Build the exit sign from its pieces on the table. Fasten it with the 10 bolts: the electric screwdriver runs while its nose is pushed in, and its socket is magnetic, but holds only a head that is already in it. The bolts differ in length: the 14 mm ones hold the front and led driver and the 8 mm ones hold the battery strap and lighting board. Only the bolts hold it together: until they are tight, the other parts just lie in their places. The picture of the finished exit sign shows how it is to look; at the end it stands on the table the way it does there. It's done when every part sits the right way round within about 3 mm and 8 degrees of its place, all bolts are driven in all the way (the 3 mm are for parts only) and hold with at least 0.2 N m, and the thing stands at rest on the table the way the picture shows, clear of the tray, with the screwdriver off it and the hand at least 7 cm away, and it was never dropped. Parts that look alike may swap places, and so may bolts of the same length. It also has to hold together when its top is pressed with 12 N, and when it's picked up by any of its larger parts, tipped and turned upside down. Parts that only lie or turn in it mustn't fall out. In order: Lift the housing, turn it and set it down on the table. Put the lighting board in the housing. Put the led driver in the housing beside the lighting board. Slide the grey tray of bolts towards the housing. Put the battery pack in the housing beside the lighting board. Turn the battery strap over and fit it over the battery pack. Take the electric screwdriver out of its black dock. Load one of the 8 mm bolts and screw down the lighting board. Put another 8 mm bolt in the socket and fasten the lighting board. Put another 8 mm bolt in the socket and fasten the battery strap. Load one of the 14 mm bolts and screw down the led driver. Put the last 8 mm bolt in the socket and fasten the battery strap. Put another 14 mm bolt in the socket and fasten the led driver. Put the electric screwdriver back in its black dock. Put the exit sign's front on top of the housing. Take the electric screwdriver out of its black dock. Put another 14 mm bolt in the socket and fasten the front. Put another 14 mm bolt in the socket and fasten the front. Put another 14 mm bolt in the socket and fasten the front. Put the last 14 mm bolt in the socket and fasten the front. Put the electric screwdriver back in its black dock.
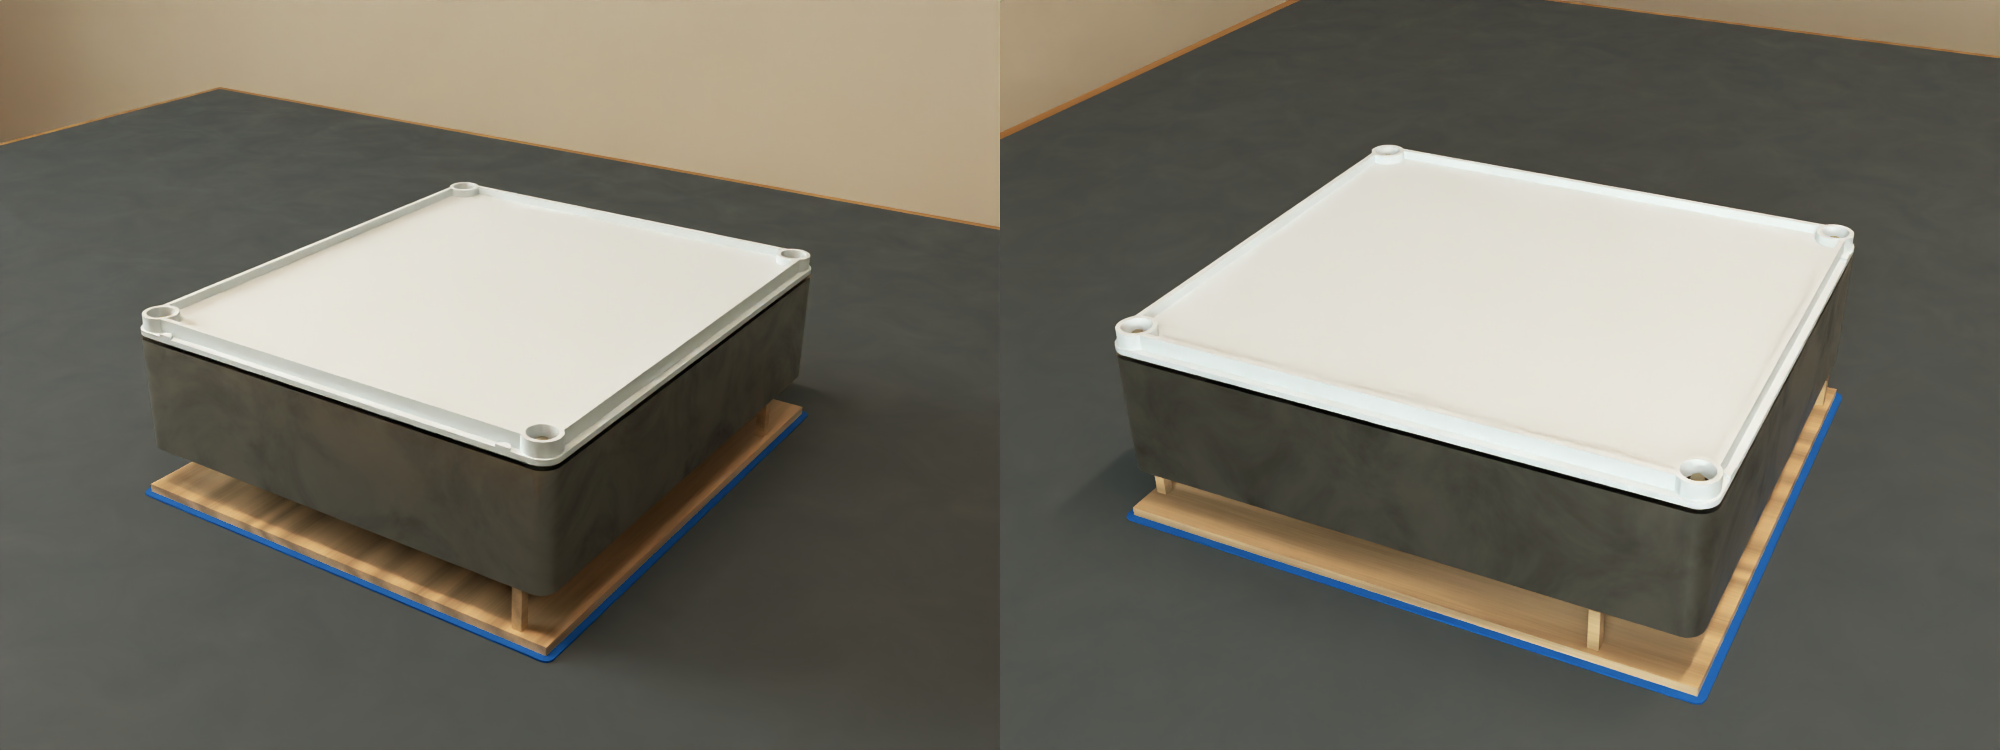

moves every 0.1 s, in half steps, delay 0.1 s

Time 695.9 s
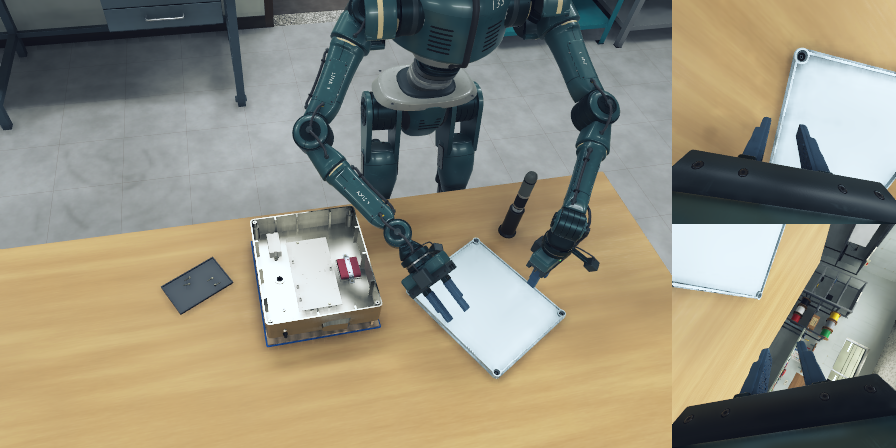C552 R574771401556534425559419507036e495730495 L636794439501600499422500437036e661717507

R409520508570562436500
R416514520566556438500e462512537
R423502525562552440500e460508536
R437498534562546440500e463506535
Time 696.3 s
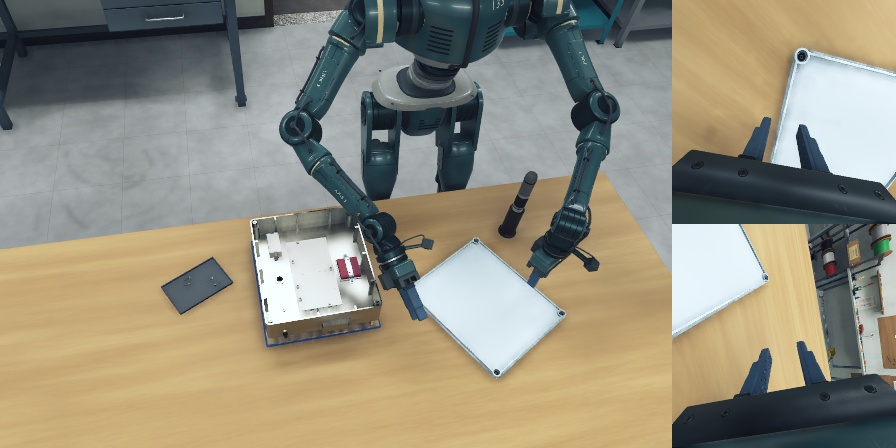C552 R555777403542553426504418443036e487732502 L636793439501600499422500437036e661717507

R448488539558540441500e463500533
R466482545558534443500
R510496547565528448500
R565526540563520466500e531498469
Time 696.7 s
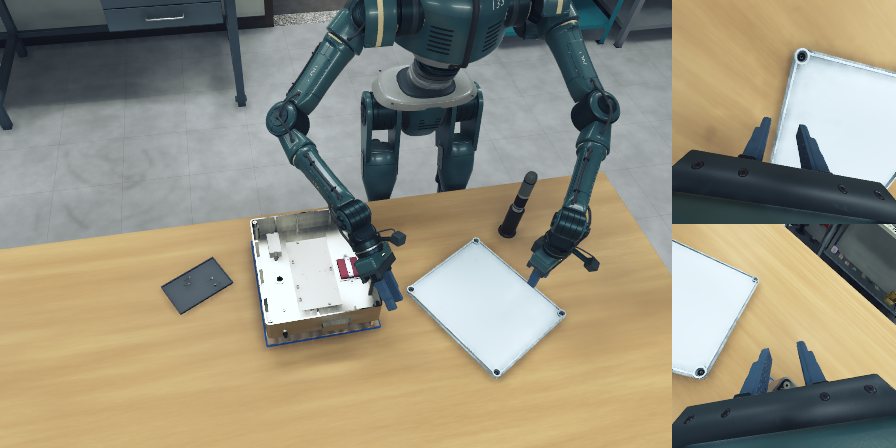C552 R544776410545563437459452423036e479732509 L636793439501600499422500437036e661717507

R596546527555512487500e555494445
R590546521544508502500e562484438
R575536517537508508500e560478443
R561526514531508513500e555474447
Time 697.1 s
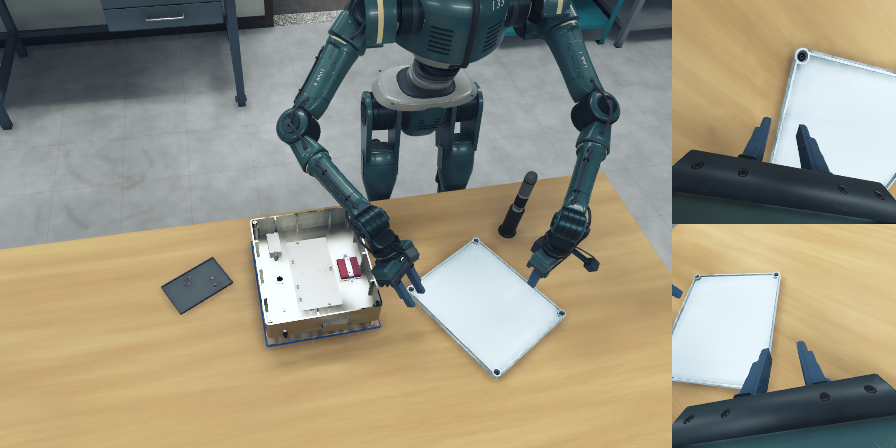C552 R559783417551577462441499419036e488731500 L636794439501600499422500437036e661717507

R547520510527510517500e553472453
R536514505522510518500e548470458
R526506502516512518500e546468462
R518502498512512517500e541468468
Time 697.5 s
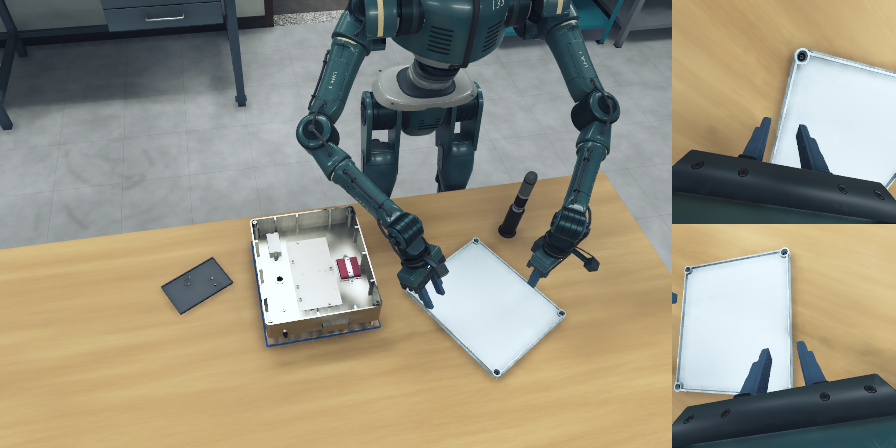C552 R569787419541587475436508424036e499725490 L636793439501600499422500437036e661717507

R511498495510512517500
R507496493508512517500e534472477
R503492492505510514500
R499490490503510512500e524474482
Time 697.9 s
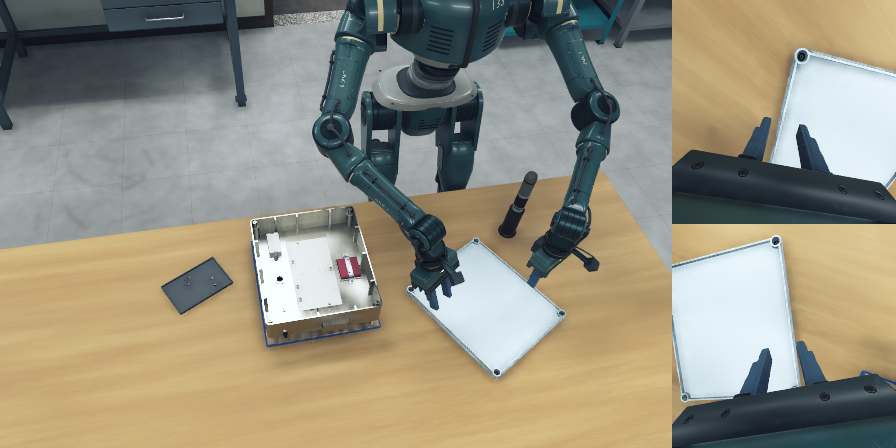C552 R572787419526594480427506431036e508719484 L636794439501600499422500437036e661717507

R499492492501508510500
R499492492501506510500
R498496496501504506500
R498496496500502504500e507490495
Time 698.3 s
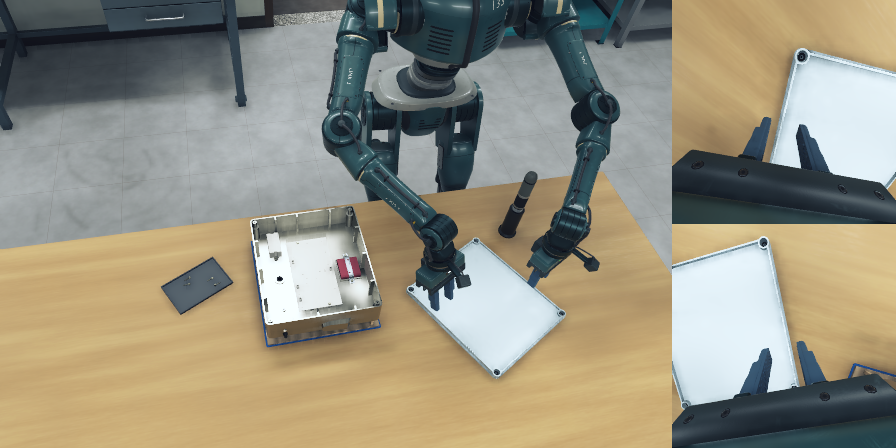C552 R572785417517597480423501436036e512715481 L636793439501600499422500437036e661717507

hold
hold
hold
hold
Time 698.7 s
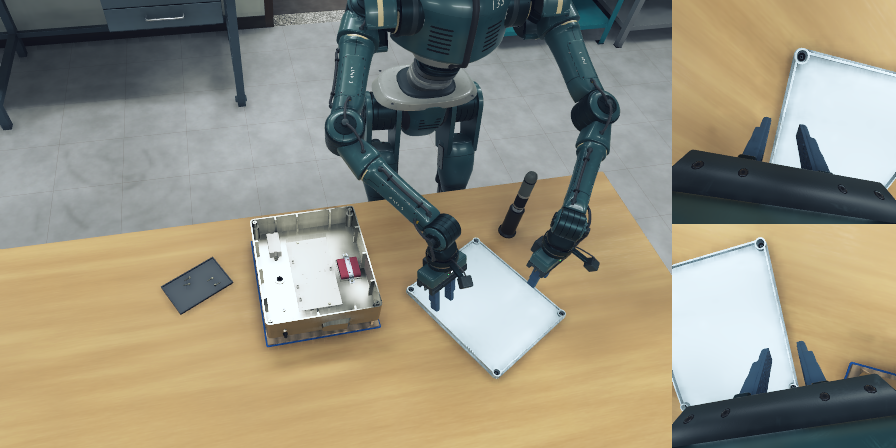C552 R572785416515597480423499437036e513714480 L636793439501600499422500437036e661717507

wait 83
R500508500500502500495 L500504500500500500494
R502522502 L502512500
R502534502500500500490 L502520500500498500487
R500540500 L502524500
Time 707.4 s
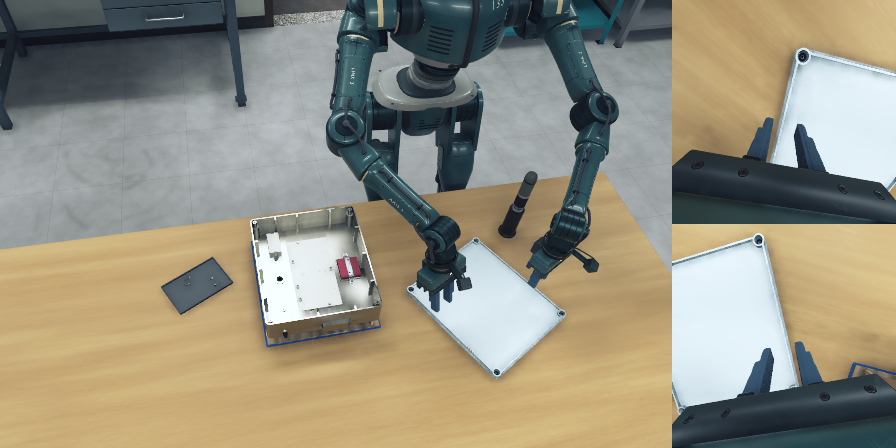C552 R572788417515597480422499437027e513715481 L636795439501600499423500437026e660718507

R500542500500500500494 L500526500500500500495
R500542500 L500524500
R500536498500500500497 L500520500
R500532498 L500516500
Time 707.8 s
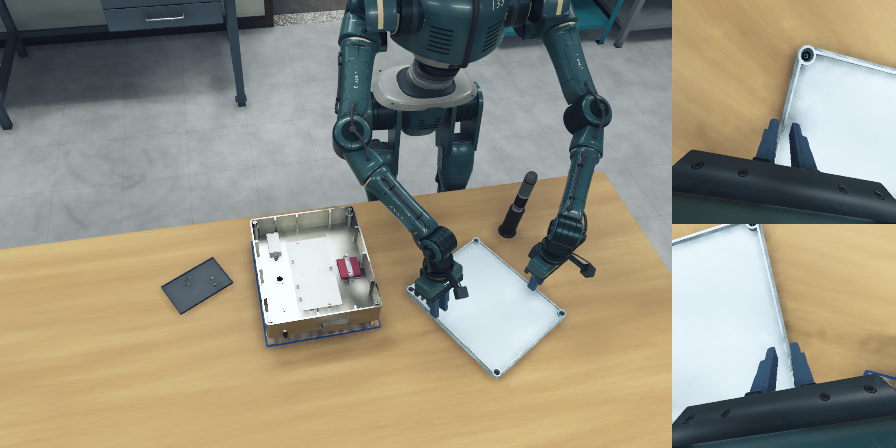C552 R572796417515597480422500437020e517719482 L636800439501600499423500437017e657720507

R500526500 L500514500500500500497
R500520502 L500512500
R498514500 L500508500
R500508500 L500506500
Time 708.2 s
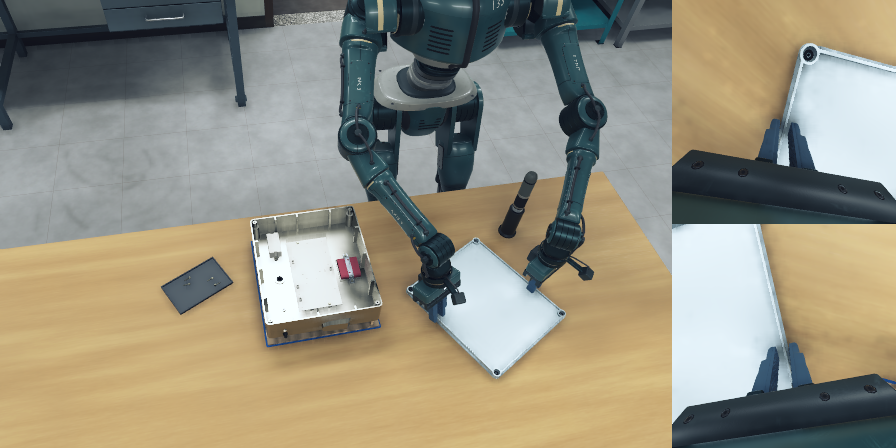C552 R572801416515597480422500437017e520722483 L637803439501600499423500436014e655721507

R500504500500500500503
hold
R502504500500500500481 L500506500500500500486
hold
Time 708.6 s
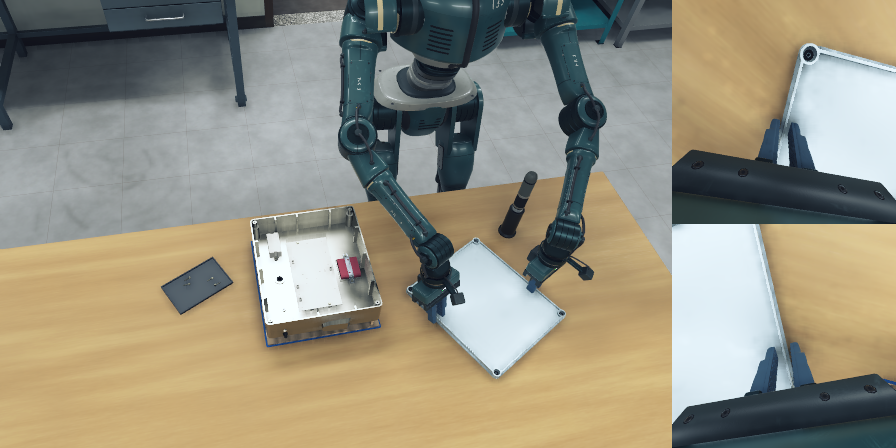C552 R572802416515597480422499437019e520722483 L637803439501600499423500436014e655721507

hold
hold
hold
hold
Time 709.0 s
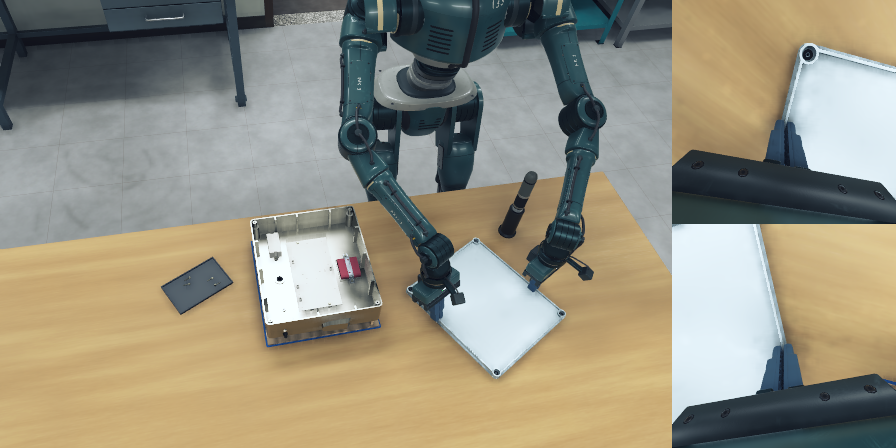C552 R572802416515597480422499437003e520722483 L636803439500600499423500436003e655721507

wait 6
R502502500 L502504500
R502492500 L502492500
R502476500 L502476500
R500450500 L502450498
R500430502e467464487 L500430500e538466498
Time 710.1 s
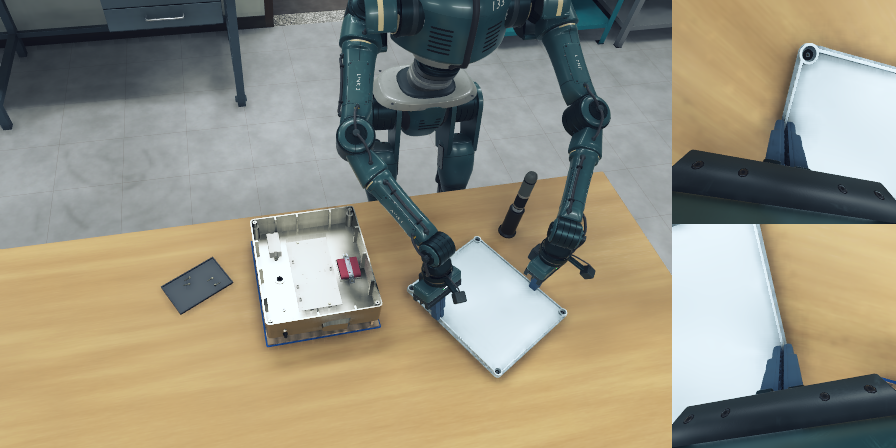C552 R572799416515597480422499437003e519721483 L637800439501600499423500436003e657720508

R500422500 L502424500
R502422498 L502424502
R502424498 L502422502
R500422500 L500420502
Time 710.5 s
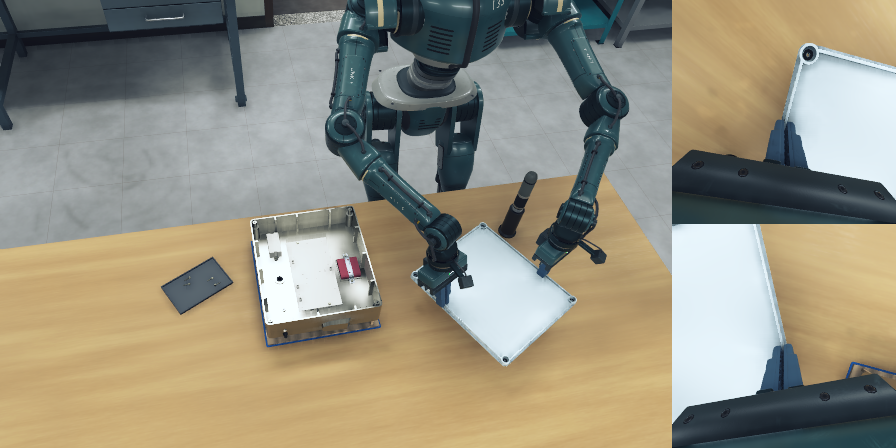C552 R572783416515597480422499437003e513714481 L637784439500600499423500436003e665714507

R498422502 L498422502
R500422502 L498422502e516462496
R500422500 L498422500
R498422500 L498422498500500500500
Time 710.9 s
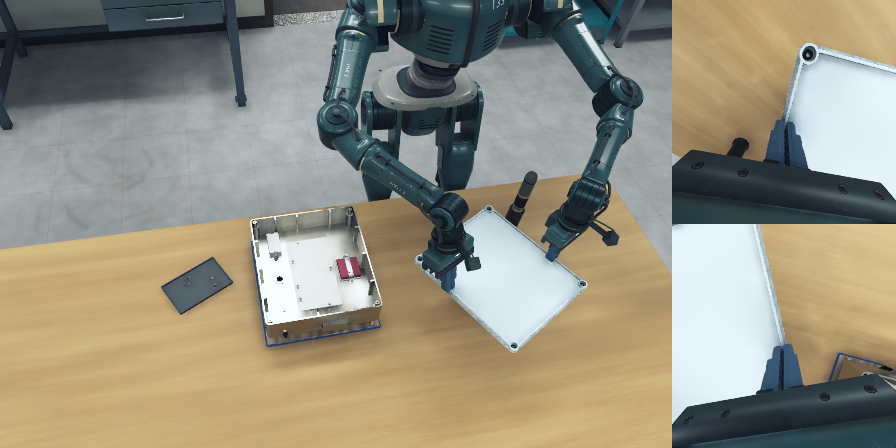C552 R572767417515597480422499437003e509707479 L637767440501600499423500436003e669707507

R500422500e489462493 L496424498
R502420502 L498422498
R504422504500502498500 L502422498e507460495
R505424509 L506422501500502500500
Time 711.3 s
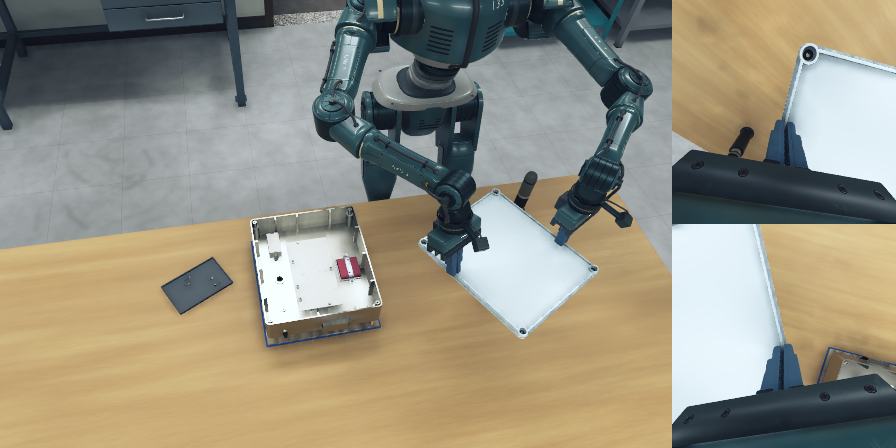C552 R572752417515597480422499437003e507699478 L636753439501600499423500436003e671700506

R513438529500508498500 L519436512500508500500
R523454554500514500500 L532456525500514500500
R533476575500518500500 L545478536500518500500
R538492584500520500500e498496500 L548492541500518500500
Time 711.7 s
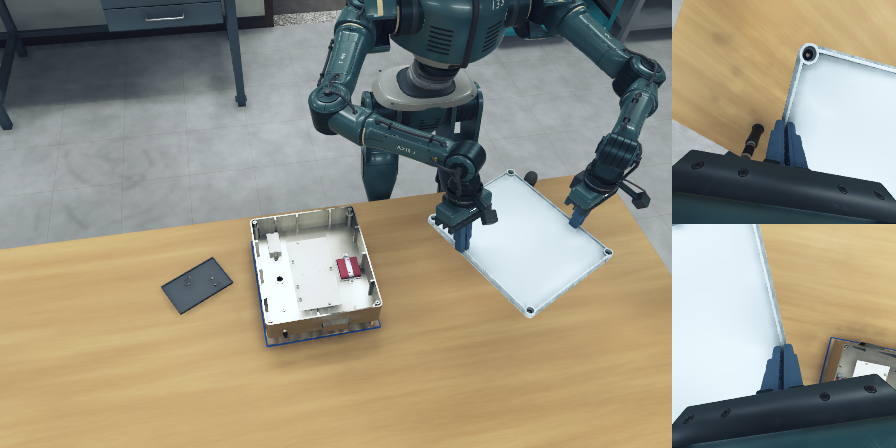C552 R574740423514597479418499442003e505694477 L640740442501600499419500441003e676693508

R540502586502520500500 L550498541502520500500
R540500586502520498500 L551498539502520500500
R542500586500522500500 L551498537500520500500
R544500585500522500500 L549500537500520500500
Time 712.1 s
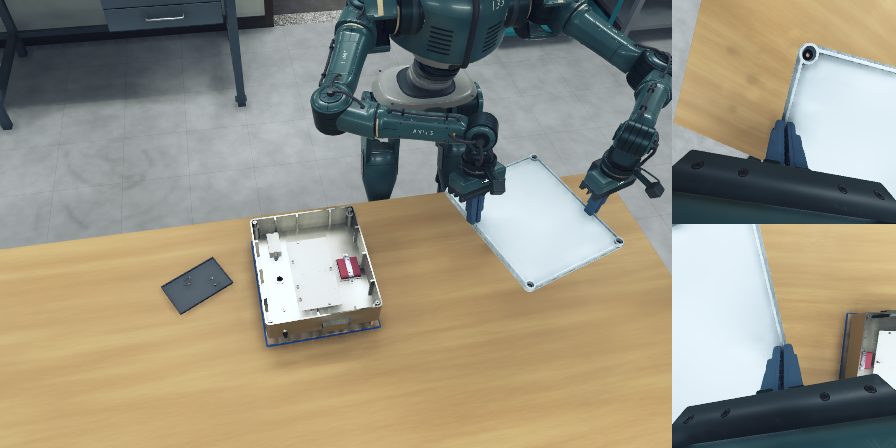C552 R583739441511597478411500455003e506694477 L651739450501600499411500454003e687694516

R546500585500520500500 L549500537502520500500e540494540
R546500585500520500500e547500492 L549502539502520500500
R546498585500520500500 L547498539502520500500
R546494583500520500500 L543496536500520500500
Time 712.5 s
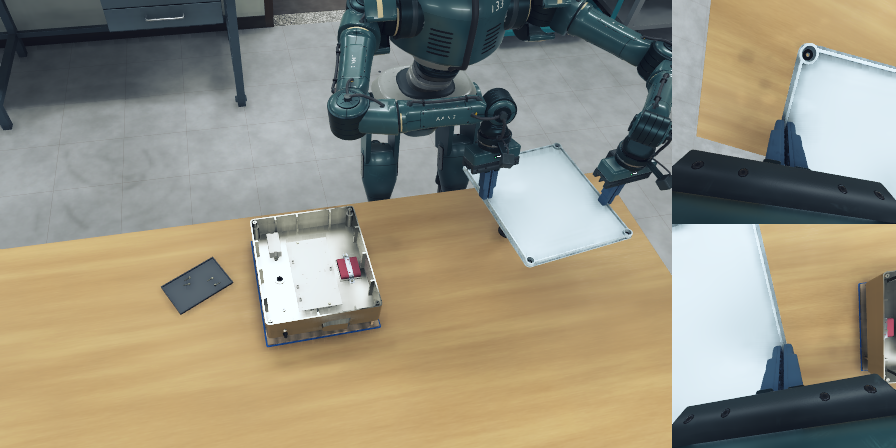C552 R594739461507597475404499471003e514696475 L662739458500600499405500469003e696693524

R536500566502516500500 L533500529500516500500
R524498542500512498500 L522500518500510500500
R512500521 L511500509
hold
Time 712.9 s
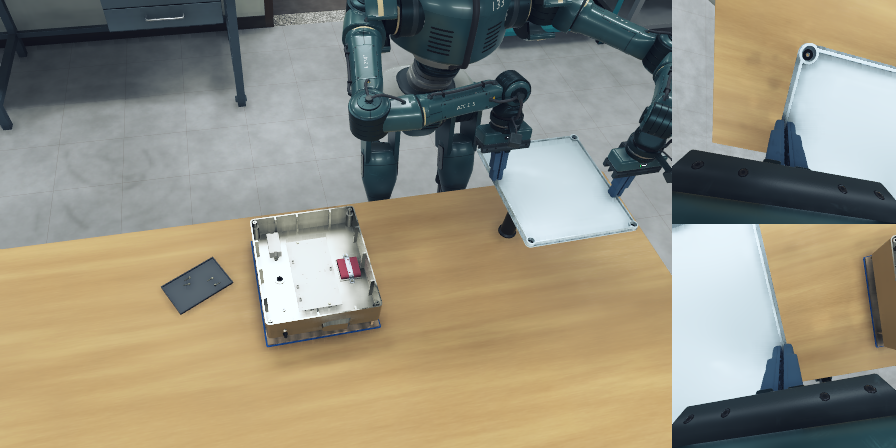C552 R601738473505597475402500481003e524696475 L668740464500600499402500479003e701693531

hold
hold
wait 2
B500498500
B500495500
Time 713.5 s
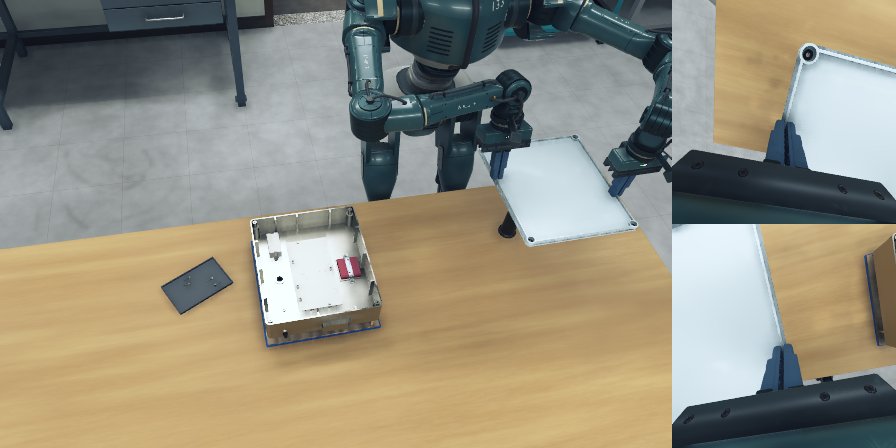C552 R601739473505597475402500481003e525696475 L669740464500600499402500479003e701693532

B500493500
B500490500
B500488500
B500485500
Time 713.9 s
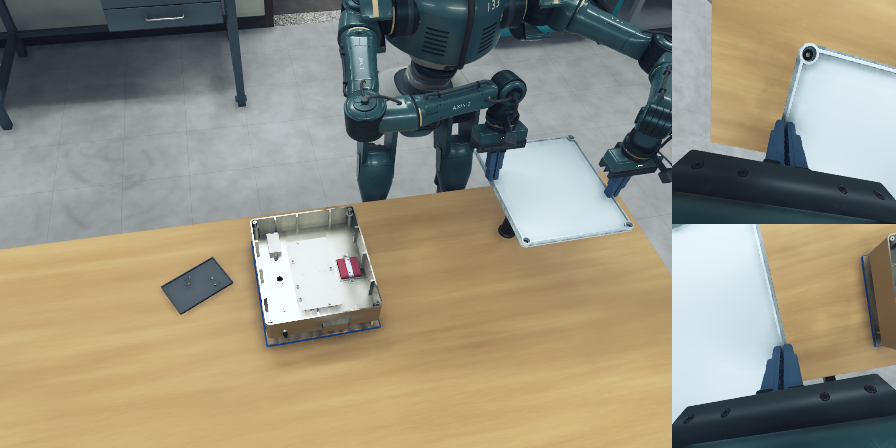C552 R598739473505597475402500481003e522696474 L665740463500600499402500479003e698693531

B500483500
B500480501
B500478501
B500476500
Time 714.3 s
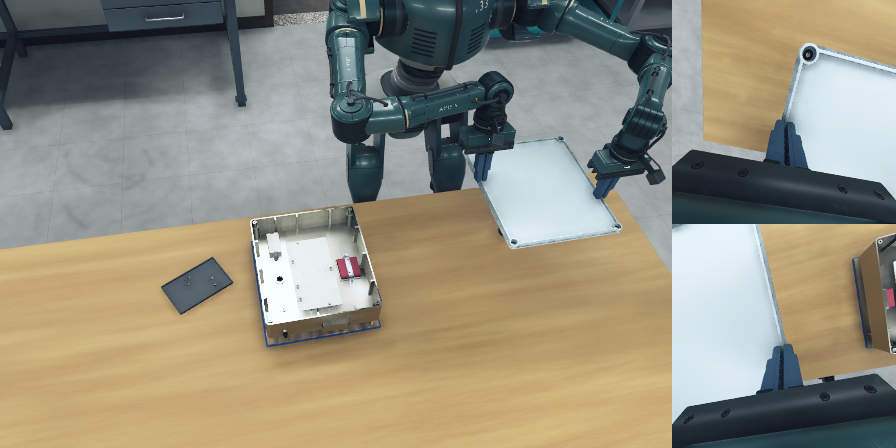C552 R591739472505597475402500481003e515696473 L659740462500600499402500479003e691693530

B500475500
B500473500
R500498502500502500500 B500470500
B500468500
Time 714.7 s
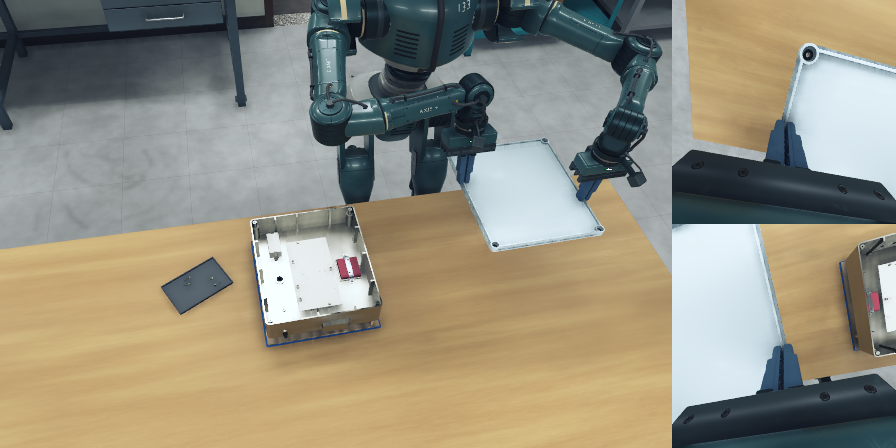C552 R581739469505597475402500480003e505696471 L649740460500600499402500479003e681693528

B500467501
B500466501
R500498500 B500464501
B500463500
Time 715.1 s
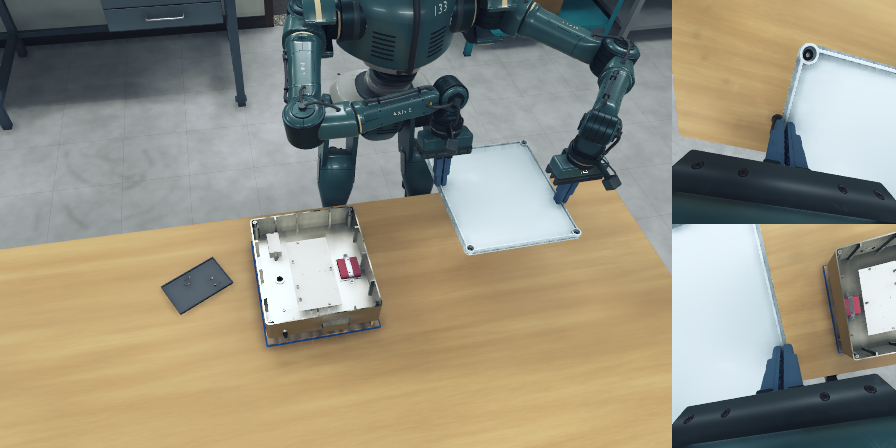C552 R567739467505597475402500481003e492696468 L635740457500600499402500479003e667693526

R498498500500502500500 B500462500
B500461500
B500460501
B500460501
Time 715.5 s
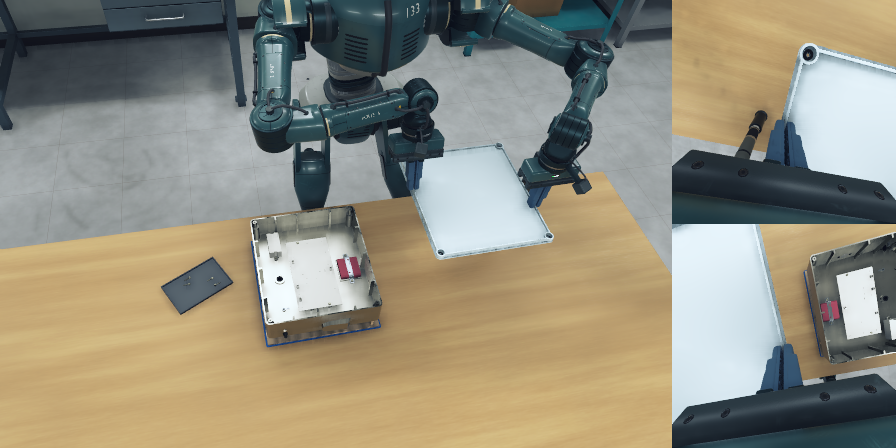C552 R550739463505597475402500481003e476696465 L617740454500600499402500479003e652693522

B501459500
B501459500
B500459501
B500459501
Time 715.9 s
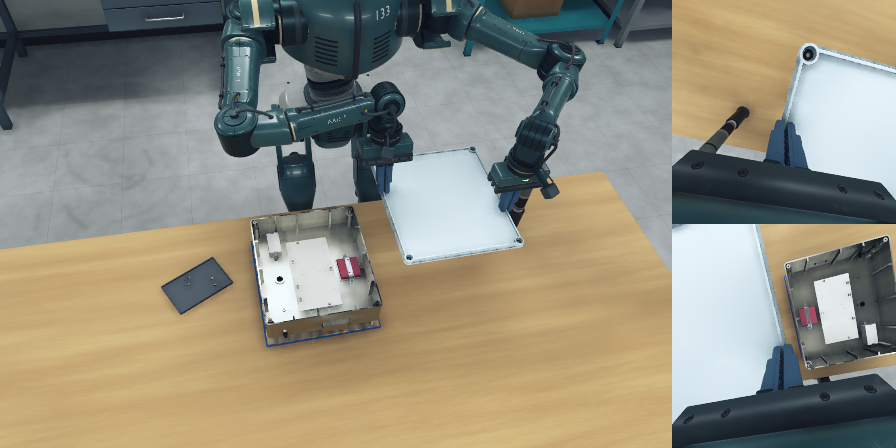C552 R535739460505597475402500480003e459696461 L603740451500600499402500479003e635693519

B500459500
B500459500
B500460500
B500461501
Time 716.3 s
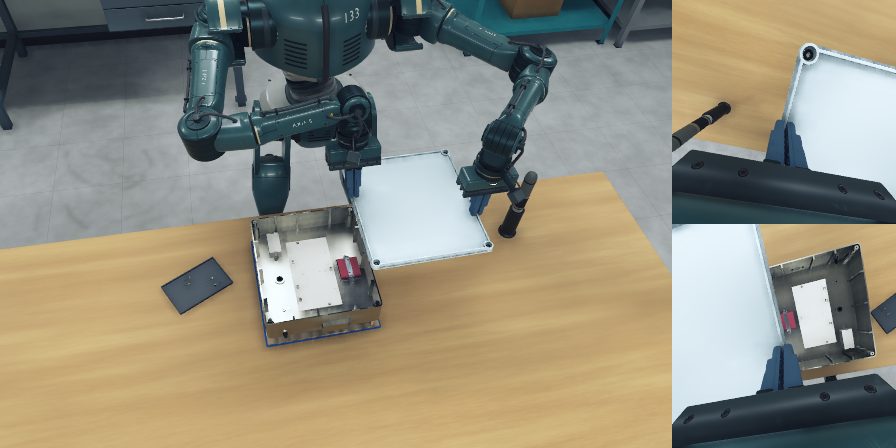C552 R516739456505597475402500480003e442696458 L583740447500600499402500478003e618693516

B500461501
B500462501
B500463500
B500465500
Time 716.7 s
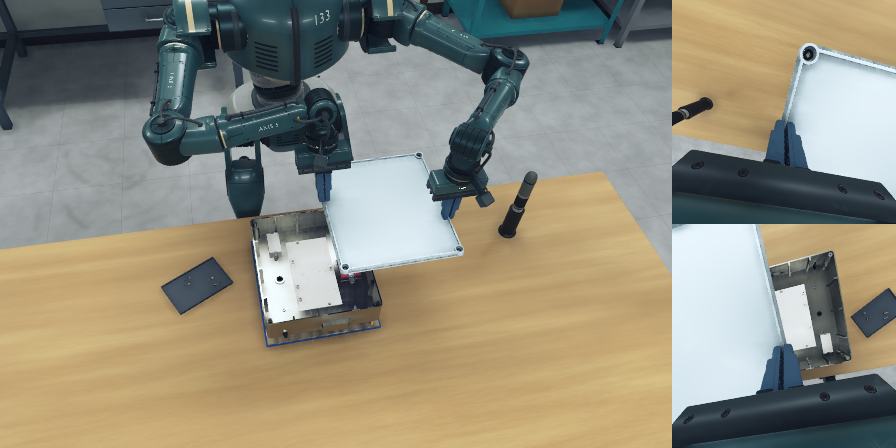C552 R502739454505597475402500480003e426696454 L570740444500600499402500478003e601693513

B500467500
B500468501
B500470501
B500471500
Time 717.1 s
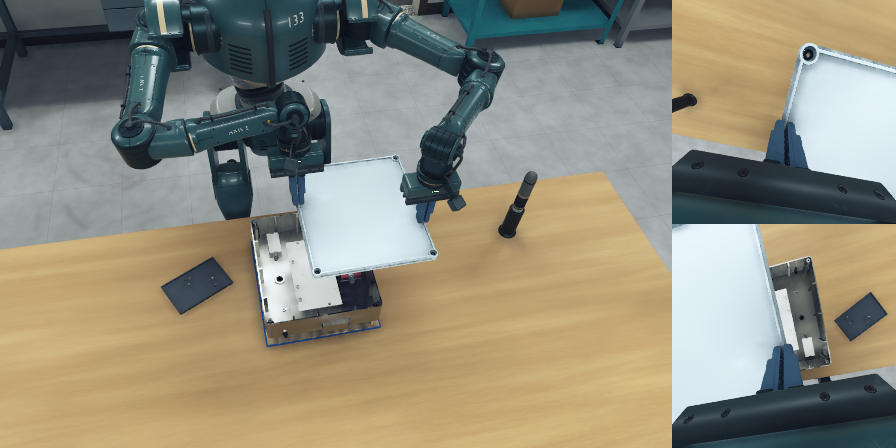C552 R488739451505597475402500480003e412696451 L556740442500600499402500478003e587693510

B500473500
B500475500
B500478500
B500480500
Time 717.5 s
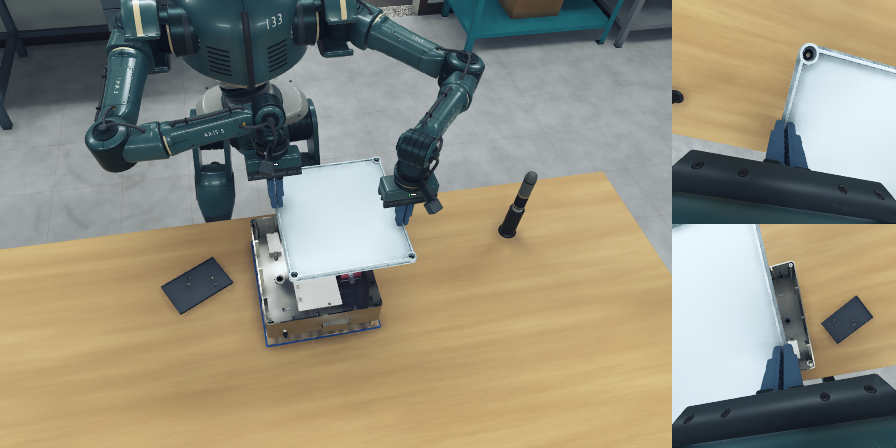C552 R476739448505597475402500480003e401696449 L544740439500600499402500478003e576693508

R500498500 B500482500
B500484500
B500486500
B500489501
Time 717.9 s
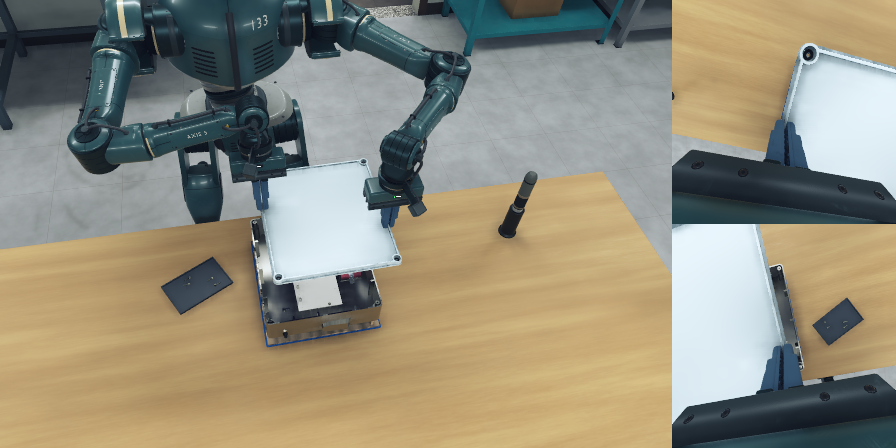C552 R468739447505597475402500480003e393696447 L536740437500600499402500478003e568693506

B500492501
B500495500
B500497500
hold
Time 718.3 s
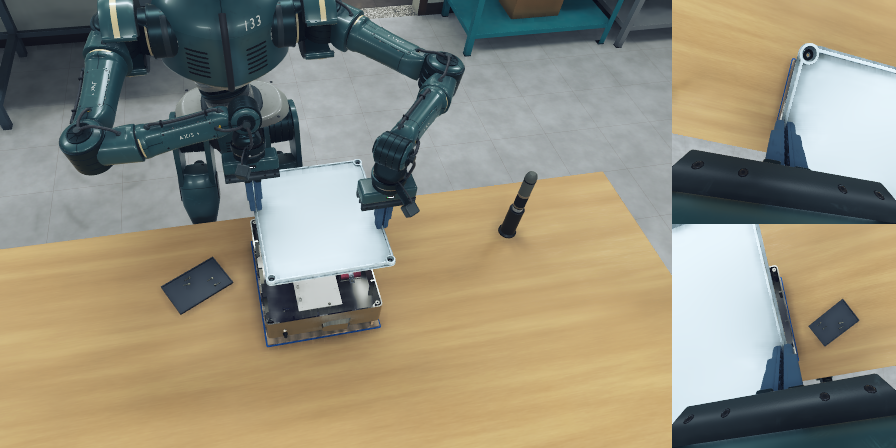C552 R465739446505597475402500480003e390696446 L533740437500600499402500478003e565693505

hold
hold
hold
hold
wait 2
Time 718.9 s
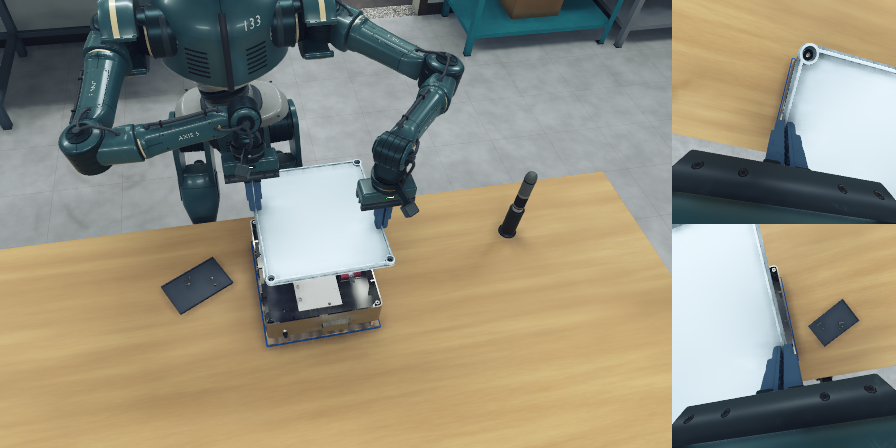C552 R465739446505597475402500480003e389696446 L533740437500600499402500478003e564693505

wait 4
R500500500 L500500500
R498516500 L498514500
R494534499 L496534500
R492554501 L494556499
R492566499500504500500 L494568499500502500500
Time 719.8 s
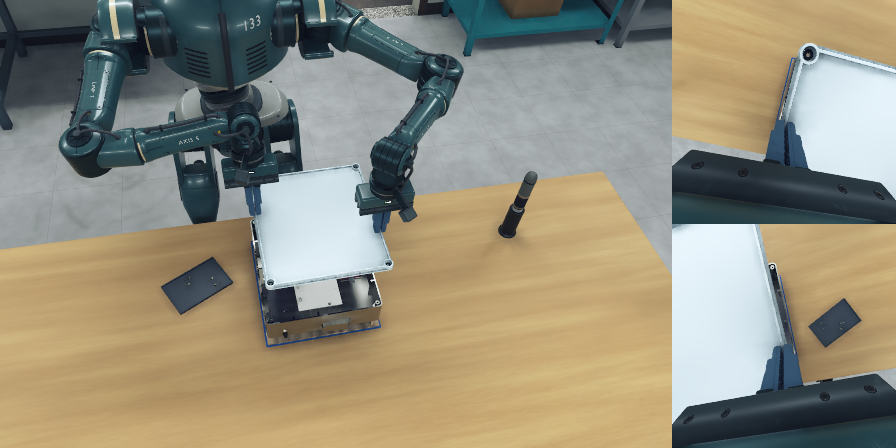C552 R464744446505597475402500480003e389698447 L532745437500600499402500478003e564694505

R492572501 L494574499
R494572499 L494572499
R496570500 L496568500
R498568500e499528508 L498566502
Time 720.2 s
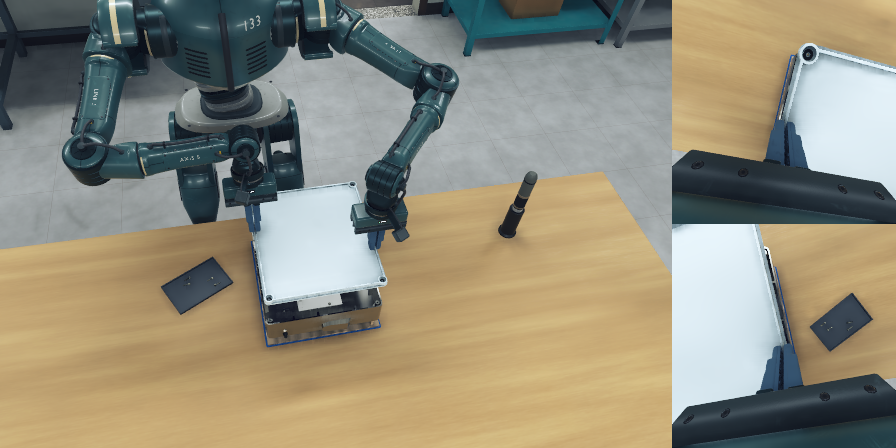C552 R463759446505597475402500481003e387706448 L531760437500600499402500479003e563701505

R500564502 L500562502
R498558504 L500558502e494518497
R498546504 L500546500
R498532502 L500532500
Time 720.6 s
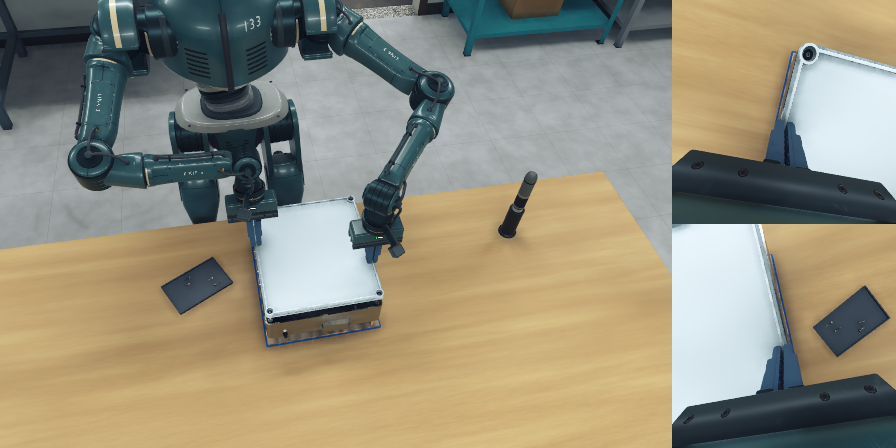C552 R463773446505597475402500481003e386713450 L531774437500600499402500479003e562706505

R498514502 L502514502
L502504502
hold
hold
hold
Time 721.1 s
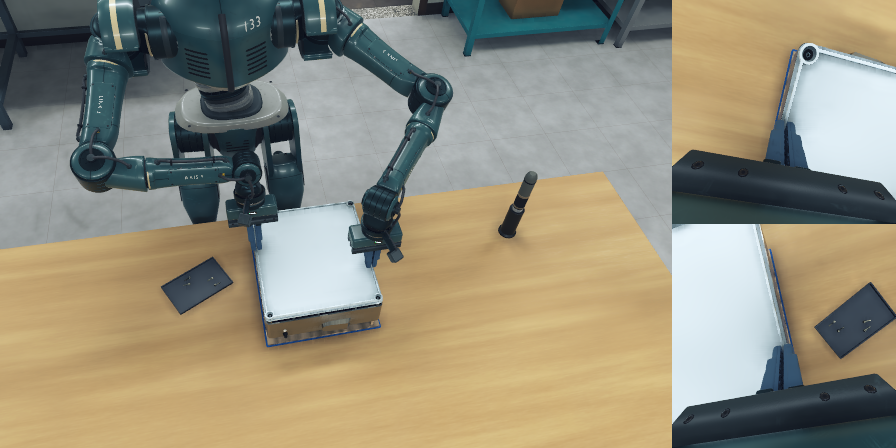C552 R463776446505597475402500481003e386715451 L531777437500600499402500479003e561708505

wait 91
R500500498 L502498500
R500502496 L502500496
R498502496 L500502496
R498504498 L500504498
R498504500 L500504500
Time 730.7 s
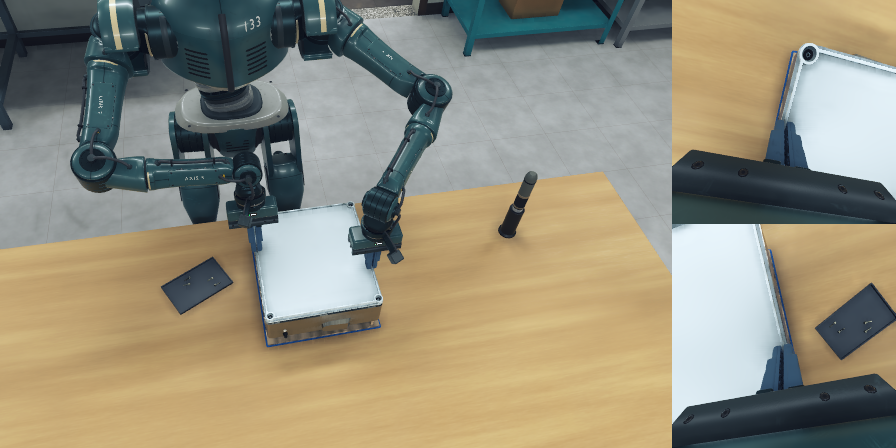C552 R463776446505597475402500481003e386715451 L531777436500600499402500479003e561708504

R500504500 L500504500
R500502500 L500502500
hold
hold
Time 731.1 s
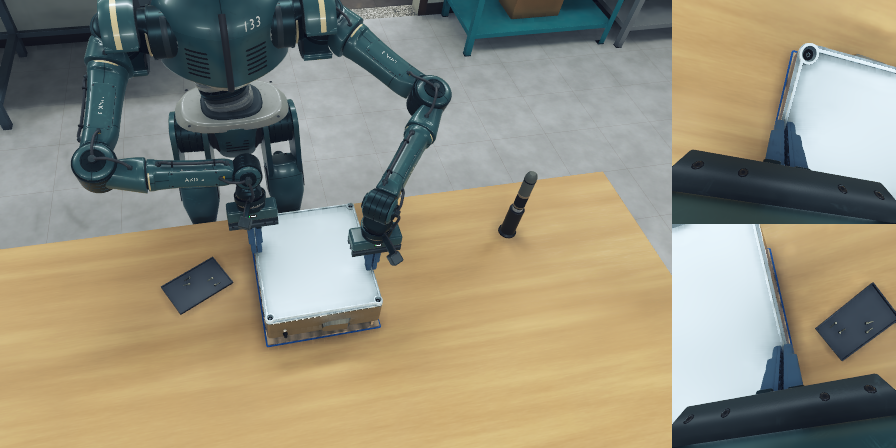C552 R463777446505597475402500481003e386716451 L531778436500600499402500479003e560708504

hold
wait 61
R500500500500500500514 L500500500500500500515
R500500500500500500509 L500500500500500500509
hold
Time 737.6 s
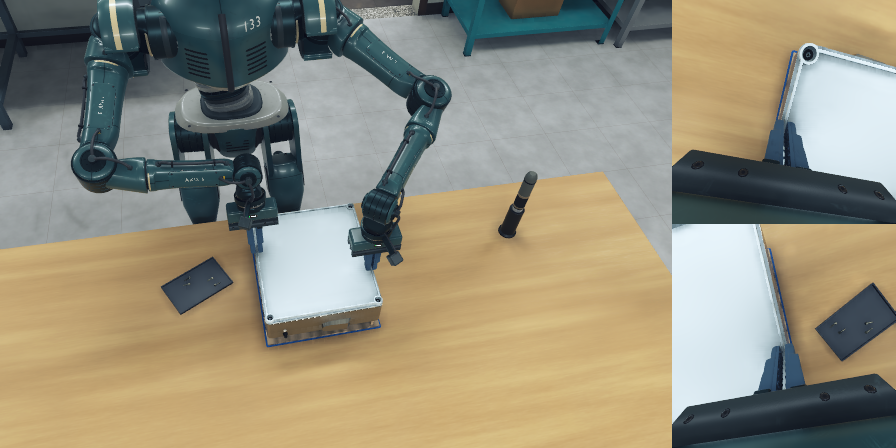C552 R463777446505597475402500480010e387716451 L531778436500600499402500479009e560708504

hold
hold
R500488500 L500488500
R498472500500500500506 L500468500500500500508
R492456501500498500500 L512446505500502500500
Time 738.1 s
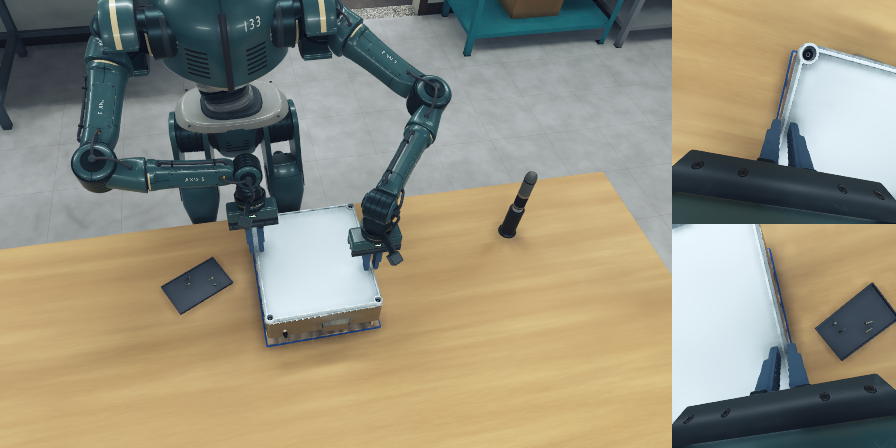C552 R463777446505597475402500481012e387715451 L531778436500600499402500479012e560708504

R484446502502496502516e485468491 L529432515500504500520
R473450506504494502500 L552430525500508500500
R459466508506492505519 L567436534500510500520
R449478509506490505500 L575444537500512500500
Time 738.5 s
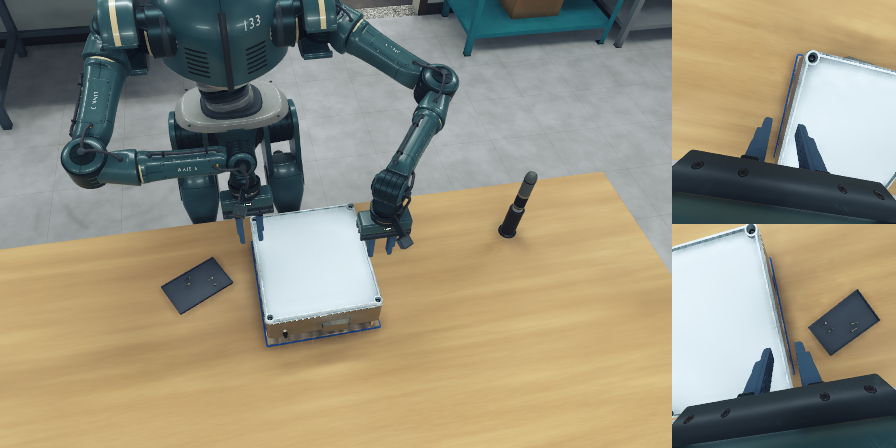C552 R460766446505597476402499478031e383710449 L537765439500600499402500482034e565702509

R443478509506488505517 L575444535502512500518
R435474510508486505500 L577448535502512500500
R427466511510486505506 L579450538500512500511
R420462513510484505500e424466513 L580456542500512500500
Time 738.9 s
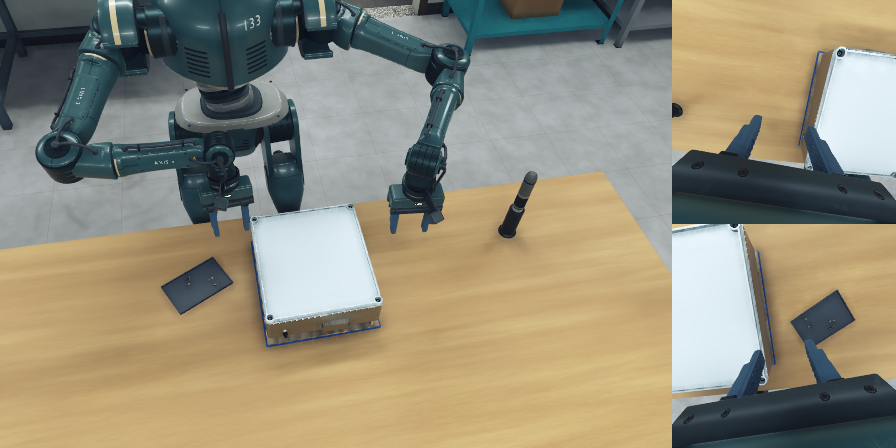C552 R448761448503598481405497470057e371706450 L553753446500600499400500491061e571696520

R418462514510482505500 L582462542500512500500
R416462516512482505500 L586474544502512498500
R414462516512482505500 L590486547500514498500
R414462516512482505500 L592494547500514500500
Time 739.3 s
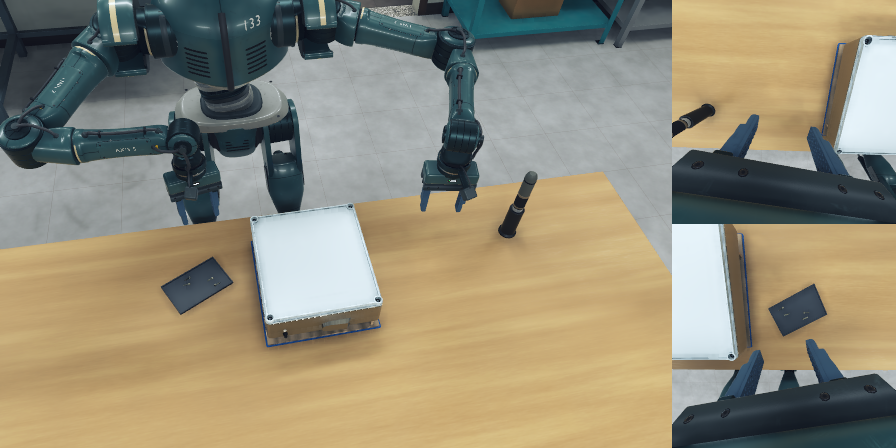C552 R433754451502599487409497459060e354700454 L568745454500600499400500499068e575693531

R416464516512482505500 L594498547500514500505
R422466515510482505500 L592498545500514498500
R431468512508484505500 L592498545500514498500
R447476509508488503500 L592498547500514500497
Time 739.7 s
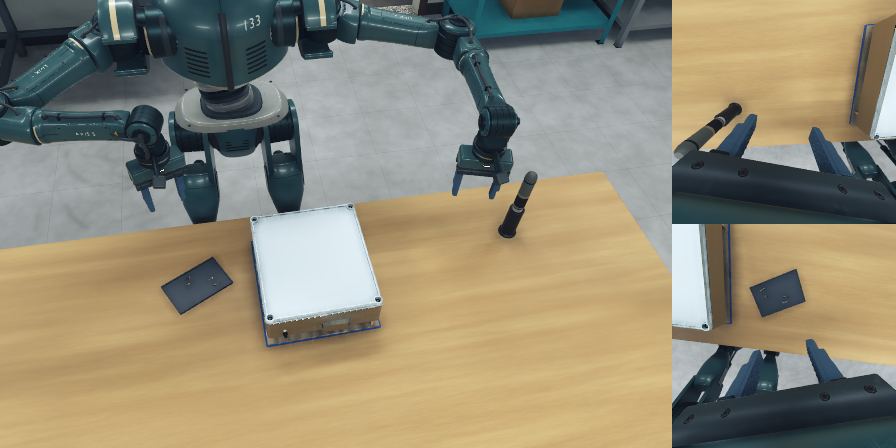C552 R413745455500600496416498446060e338694464 L590744465500600499401500510073e576691540

R463486505506494503500 L592500549500514500500
R480494502504496502500 L590502549500514498500
L590500547500514498500e500490502
R500500500500500500500 L584498544500514498500
